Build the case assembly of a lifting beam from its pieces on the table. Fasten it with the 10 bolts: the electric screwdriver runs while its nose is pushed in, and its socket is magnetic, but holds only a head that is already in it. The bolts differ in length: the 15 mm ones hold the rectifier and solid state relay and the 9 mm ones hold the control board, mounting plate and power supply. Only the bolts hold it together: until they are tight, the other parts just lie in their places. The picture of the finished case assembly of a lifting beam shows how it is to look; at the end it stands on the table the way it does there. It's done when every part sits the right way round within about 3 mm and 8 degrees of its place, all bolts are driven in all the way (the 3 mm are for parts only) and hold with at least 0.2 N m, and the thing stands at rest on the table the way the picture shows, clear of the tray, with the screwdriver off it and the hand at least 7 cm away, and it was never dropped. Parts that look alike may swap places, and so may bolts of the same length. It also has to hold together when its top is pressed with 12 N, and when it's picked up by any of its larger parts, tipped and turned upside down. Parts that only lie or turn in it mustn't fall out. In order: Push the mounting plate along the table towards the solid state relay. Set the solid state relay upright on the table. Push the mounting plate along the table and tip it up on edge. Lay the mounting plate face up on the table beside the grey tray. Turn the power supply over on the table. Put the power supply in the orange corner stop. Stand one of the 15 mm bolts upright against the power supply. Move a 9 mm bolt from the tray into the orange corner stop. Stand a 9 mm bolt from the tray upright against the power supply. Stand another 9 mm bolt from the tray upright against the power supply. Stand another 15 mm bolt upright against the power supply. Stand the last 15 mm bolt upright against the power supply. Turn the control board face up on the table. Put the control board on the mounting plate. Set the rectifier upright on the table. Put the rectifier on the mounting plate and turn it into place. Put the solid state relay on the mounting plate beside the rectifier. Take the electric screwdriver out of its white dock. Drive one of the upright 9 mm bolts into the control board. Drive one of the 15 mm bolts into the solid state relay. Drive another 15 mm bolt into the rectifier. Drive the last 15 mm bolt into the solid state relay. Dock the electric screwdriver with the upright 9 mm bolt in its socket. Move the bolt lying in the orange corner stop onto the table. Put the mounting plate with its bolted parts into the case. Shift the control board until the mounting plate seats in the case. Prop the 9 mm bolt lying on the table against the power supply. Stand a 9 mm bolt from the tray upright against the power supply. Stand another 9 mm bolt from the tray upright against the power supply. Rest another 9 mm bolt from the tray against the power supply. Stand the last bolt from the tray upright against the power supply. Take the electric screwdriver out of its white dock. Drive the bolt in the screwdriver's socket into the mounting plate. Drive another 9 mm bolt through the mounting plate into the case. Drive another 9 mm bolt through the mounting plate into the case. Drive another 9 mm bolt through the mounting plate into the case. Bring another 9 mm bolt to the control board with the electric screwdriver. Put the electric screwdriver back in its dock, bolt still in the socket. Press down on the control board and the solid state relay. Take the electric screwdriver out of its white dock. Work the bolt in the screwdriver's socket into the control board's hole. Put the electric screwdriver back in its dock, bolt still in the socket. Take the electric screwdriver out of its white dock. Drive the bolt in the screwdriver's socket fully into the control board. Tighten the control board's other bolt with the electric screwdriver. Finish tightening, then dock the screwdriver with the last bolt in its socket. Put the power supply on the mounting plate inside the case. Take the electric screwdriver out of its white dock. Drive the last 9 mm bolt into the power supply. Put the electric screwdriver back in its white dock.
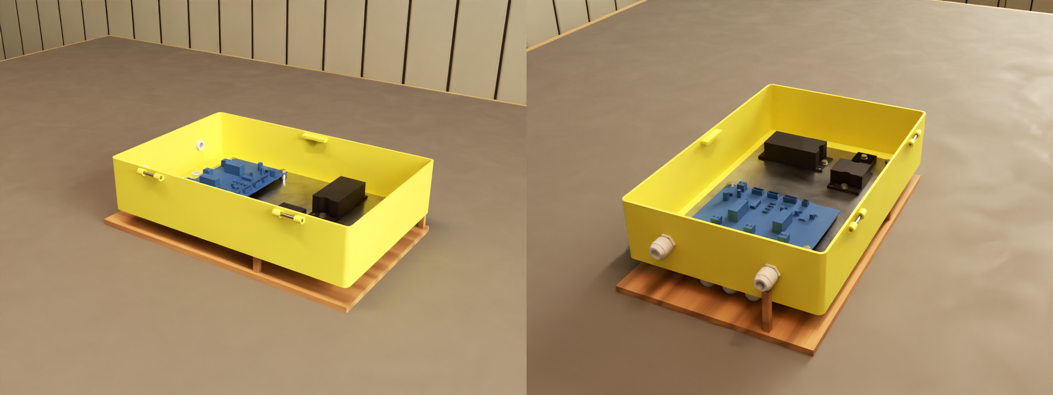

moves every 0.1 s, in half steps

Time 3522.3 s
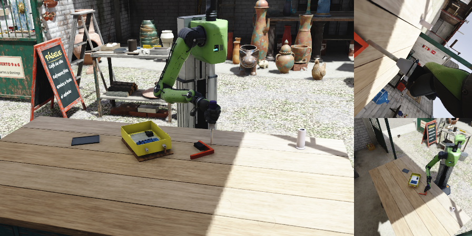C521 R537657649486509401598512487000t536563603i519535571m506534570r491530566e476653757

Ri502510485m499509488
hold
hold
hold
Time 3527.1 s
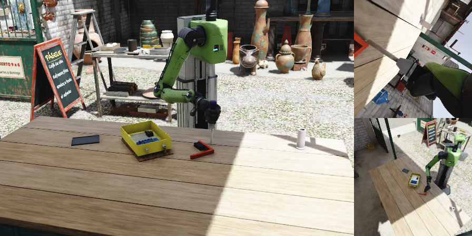C521 R537657649486509401598512487000t536563603i520535571m506534570r491530566e476653757

hold
hold
hold
hold
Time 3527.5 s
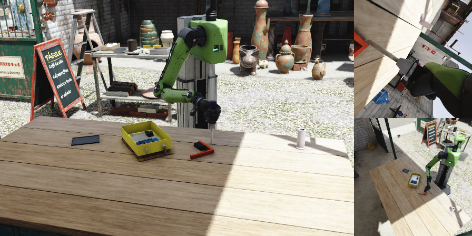C521 R537657649486509401598512487000t536563603i520535571m506534570r491530566e476653757

hold
hold
Rm499509488
hold
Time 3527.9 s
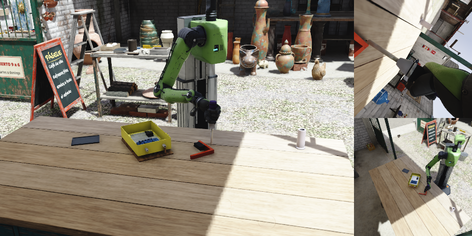C521 R537657649486509401598512487000t536563603i520535571m505534570r491530566e476653757

hold
hold
hold
hold
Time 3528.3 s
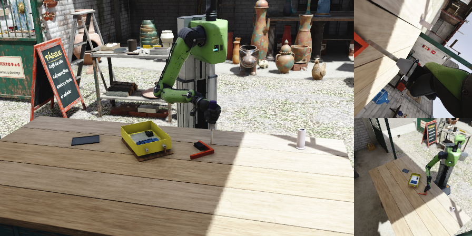C521 R537657649486509401598512487000t536563603i520535571m505534570r491530566e476653757

Rm500509489
hold
hold
hold
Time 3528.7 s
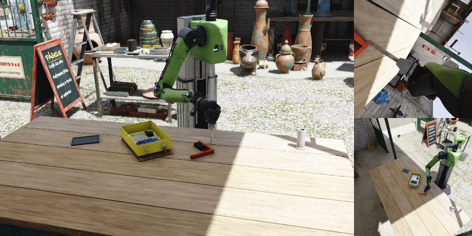C521 R537657649486509401598512487000t536563603i520535571m505534570r491530566e476653757

Rm501509488
hold
hold
hold
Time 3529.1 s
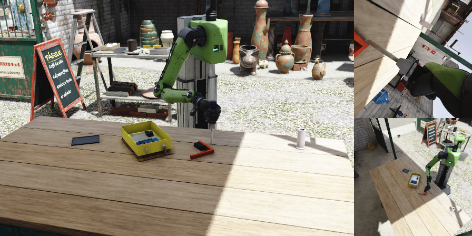C521 R537657649486509401598512487000t536563603i520535571m506534570r491530566e476653757

hold
hold
hold
hold
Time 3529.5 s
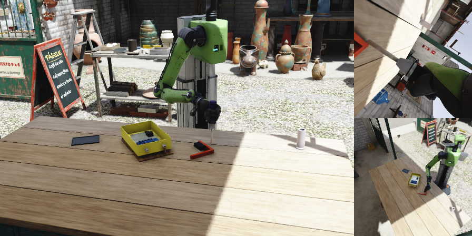C521 R537657649486509401598512487000t536563603i520535571m506534570r491530566e476653757

Ri502511485
Rm500509489
hold
hold
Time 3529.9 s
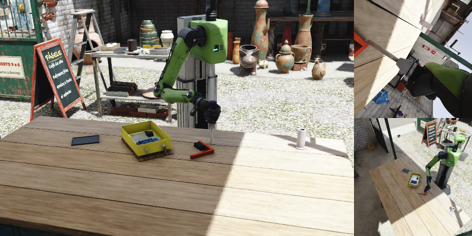C521 R537657649486509401598512487000t536563603i520535571m506534570r491530566e476653757

hold
hold
hold
hold
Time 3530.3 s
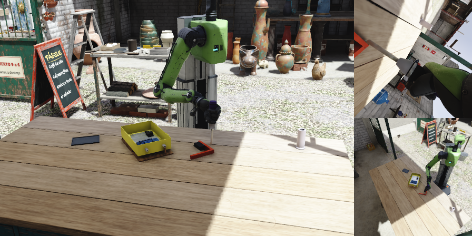C521 R537657649486509401598512487000t536563603i520535571m506534570r491530566e476653757

Rm499509488
hold
hold
hold
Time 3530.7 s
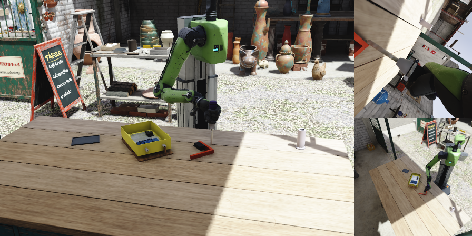C521 R537657649486509401598512487000t536563603i520535571m505534570r491530566e476653757

hold
hold
Rm500509488
hold
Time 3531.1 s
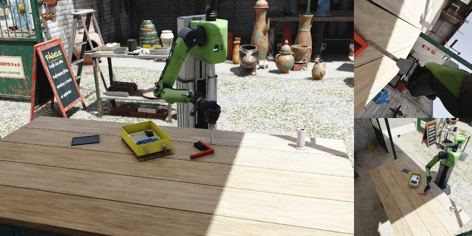C521 R537657649486509401598512487000t536563603i520535571m505534570r491530566e476653757

hold
hold
Rm501509489
hold
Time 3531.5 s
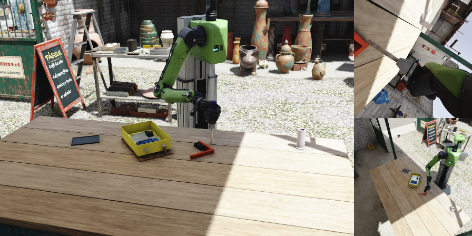C521 R537657649486509401598512487000t536563603i520535571m505534570r491530566e476653757

hold
hold
hold
hold
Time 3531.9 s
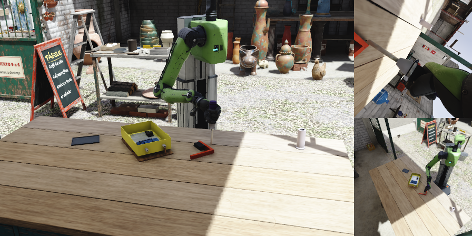C521 R537657649486509401598512487000t536563603i520535571m506534570r491530566e476653757

hold
hold
Rm500509488
hold
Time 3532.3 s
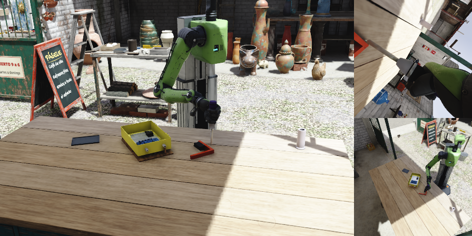C521 R537657649486509401598512487000t536563603i520535571m506534570r491530566e476653757

hold
hold
hold
hold
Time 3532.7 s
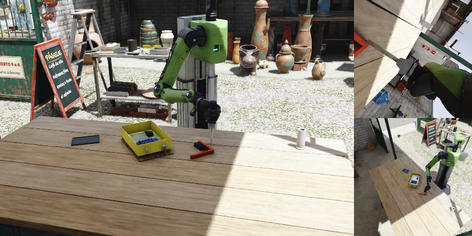C521 R537657649486509401598512487000t536563603i520535571m506534570r491530566e476653757

hold
hold
hold
Rm499509488
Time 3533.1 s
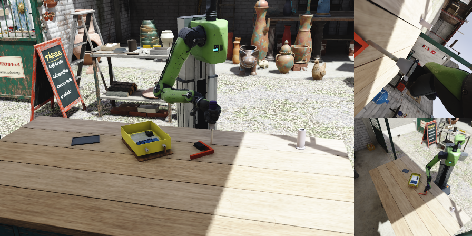C521 R537657649486509401598512487000t536563603i520535571m506534570r491530566e476653757

hold
Rr499511488
hold
hold
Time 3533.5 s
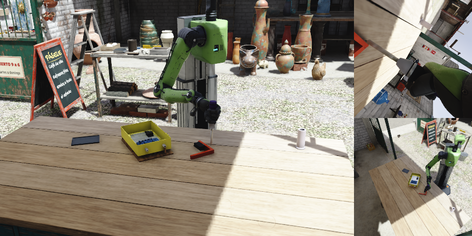C521 R537657649486509401598512487000t536563603i520535571m505534570r491530566e476653757

hold
hold
Rm500509489
hold
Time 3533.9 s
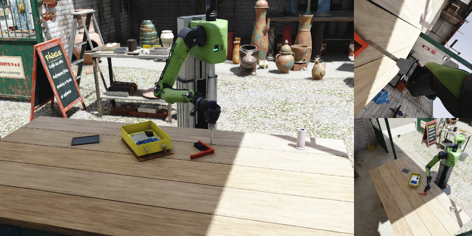C521 R537657649486509401598512487000t536563603i520535571m505534570r491530566e476653757

Rr499511487
Rm501509488
hold
hold
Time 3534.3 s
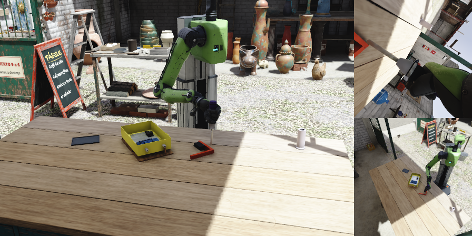C521 R537657649486509401598512487000t536563603i520535571m506534570r491530566e476653757

hold
hold
hold
hold
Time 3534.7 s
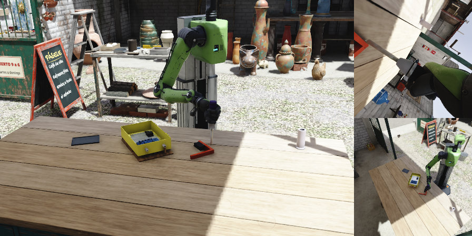C521 R537657649486509401598512487000t536563603i520535571m506534570r491530566e476653757

Rm500509488
Rr500511487
hold
hold
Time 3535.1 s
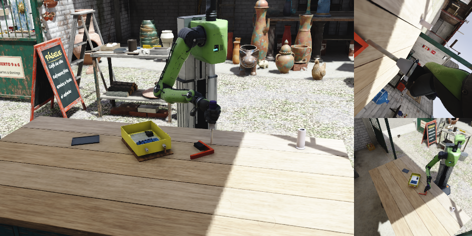C521 R537657649486509401598512487000t536563603i520535571m506534570r491530566e476653757

hold
hold
hold
hold
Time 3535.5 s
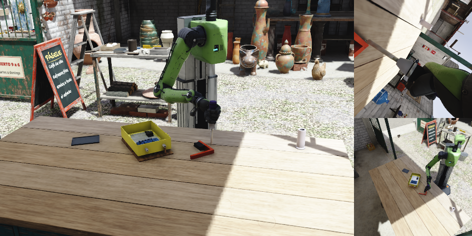C521 R537657649486509401598512487000t536563603i520535571m506534570r491530566e476653757

Rr499510486
hold
hold
Rm499509488
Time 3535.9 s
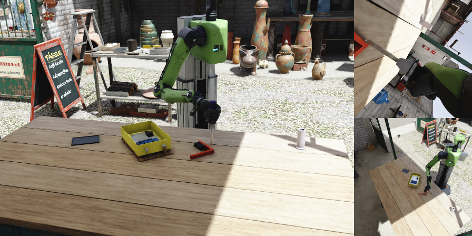C521 R537657649486509401598512487000t536563603i520535571m506534570r491530566e476653757

hold
hold
hold
hold
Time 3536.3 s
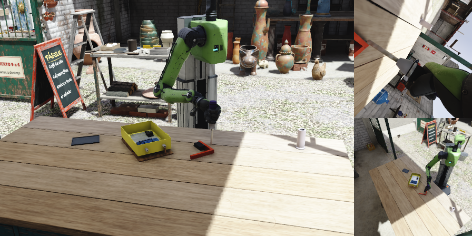C521 R537657649486509401598512487000t536563603i520535571m505534570r491530566e476653757

hold
Rm500509488
hold
Rr499511487
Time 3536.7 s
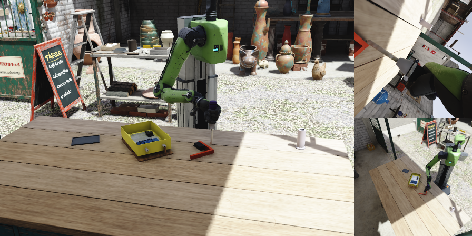C521 R537657649486509401598512487000t536563603i520535571m505534570r491530566e476653757

hold
hold
Rm501509489
hold
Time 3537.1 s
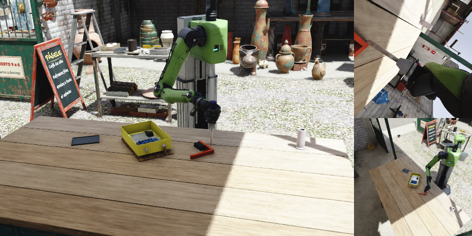C521 R537657649486509401598512487000t536563603i520535571m505534570r491530566e476653757

hold
hold
hold
hold
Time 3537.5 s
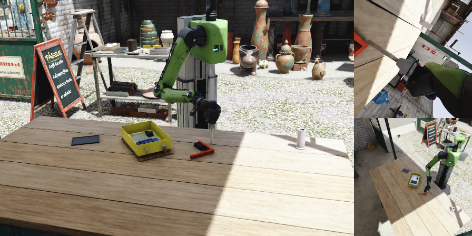C521 R537657649486509401598512487000t536563603i520535571m506534570r491530566e476653757

hold
hold
hold
Rm500509488
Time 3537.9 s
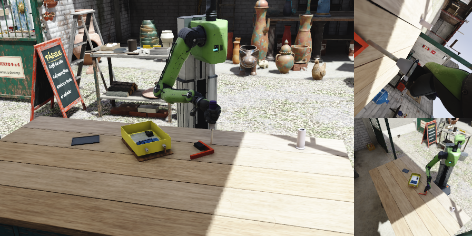C521 R537657649486509401598512487000t536563603i520535571m506534570r491530566e476653757

hold
hold
hold
hold
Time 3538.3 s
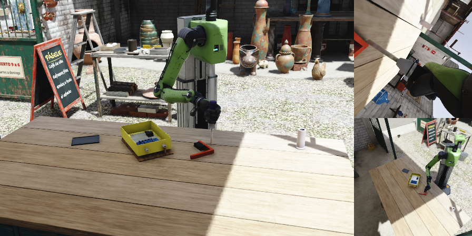C521 R537657649486509401598512487000t536563603i520535571m506534570r491530566e476653757

hold
hold
Rm499509489
hold
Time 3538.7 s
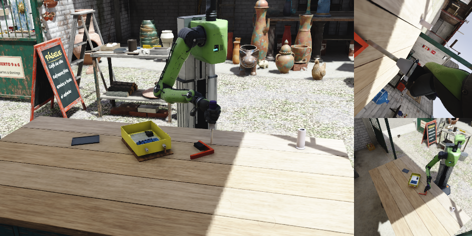C521 R537657649486509401598512487000t536563603i520535571m505534570r491530566e476653757

hold
hold
hold
hold
